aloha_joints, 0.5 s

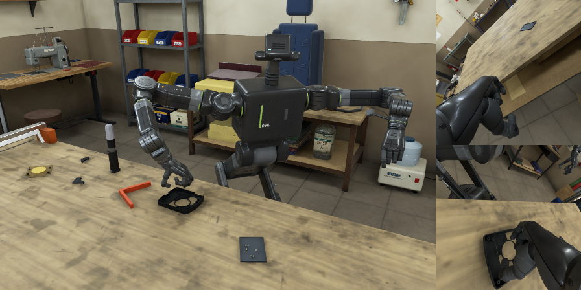R joints 53 111 -64 111 130 -68 -97, 265 -469 50, -1 -14 -99, 6 99 -14, 28, tips 15 17 108, 16 77 108, 6 43 74, -10 40 65, -21 39 59. L joints 96 76 -79 113 97 -61 -9, 471 284 133, 0 0 -100, -71 71 0, 31, tips 16 -15 108, 16 -79 108, 6 -44 74, -10 -40 66, -21 -39 59. Torso joints 181. Base. Camera 1474 -632 734, -89 24 -39, 27 96 -2
[1.674, 1.320, -1.379, 1.971, 1.700, -1.059, -0.154, 0.32, 0.016, -0.015, 0.108, 0.016, -0.079, 0.108, 0.006, -0.044, 0.074, -0.010, -0.040, 0.066, -0.021, -0.039, 0.059, 0.917, 1.938, -1.114, 1.935, 2.266, -1.182, -1.688, 0.29, 0.015, 0.017, 0.108, 0.016, 0.077, 0.108, 0.006, 0.043, 0.074, -0.010, 0.040, 0.065, -0.021, 0.039, 0.059, 0.181, 0.000, 0.000, 0.000]

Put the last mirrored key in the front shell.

[1.675, 1.319, -1.379, 1.970, 1.699, -1.059, -0.154, 0.33, 0.016, -0.015, 0.108, 0.015, -0.079, 0.108, 0.006, -0.044, 0.074, -0.010, -0.040, 0.065, -0.021, -0.039, 0.060, 0.902, 1.884, -1.129, 1.887, 2.296, -1.206, -1.687, 0.32, 0.015, 0.015, 0.108, 0.015, 0.079, 0.108, 0.006, 0.043, 0.075, -0.010, 0.040, 0.066, -0.021, 0.039, 0.059, 0.181, 0.000, 0.000, 0.000]
